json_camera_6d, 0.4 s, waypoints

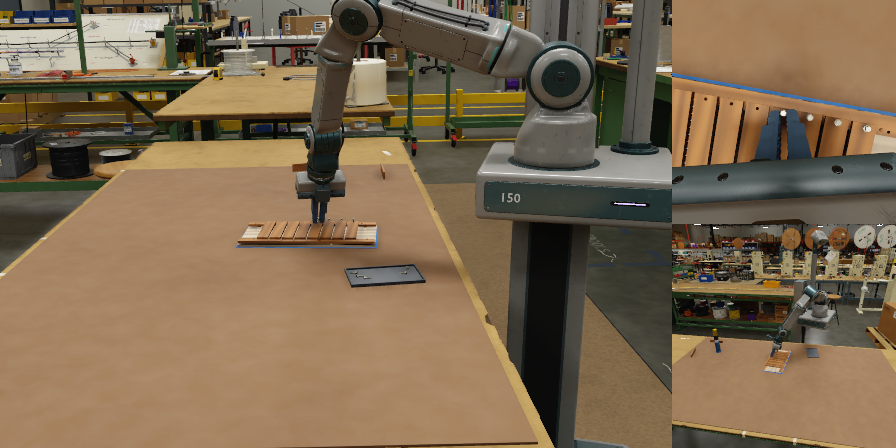R -42 -17 1865, -6 78 62, 98 -6 18, 6. Base. Camera 547, -2 -96 -28
{"arm": {"position": [-0.042, -0.017, 1.865], "rotation": [-0.175, -0.624, 0.762, 0.983, -0.061, 0.176], "gripper": 0.006}, "base": [0.000, 0.000, 0.000]}

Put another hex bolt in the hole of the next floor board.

{"arm": {"position": [-0.042, -0.017, 1.866], "rotation": [-0.184, -0.621, 0.762, 0.981, -0.074, 0.177], "gripper": 0.021}, "base": [0.000, 0.000, 0.000]}
